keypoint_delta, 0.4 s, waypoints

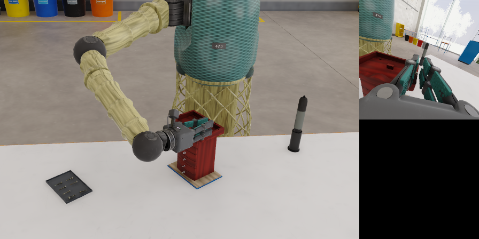R 99 618 1068, 75 9 66, 66 2 -75, 13. Base. Camera 854, 1 49 87, 100 -3 0

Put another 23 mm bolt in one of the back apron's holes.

R452486489497525498497525498 B500500500
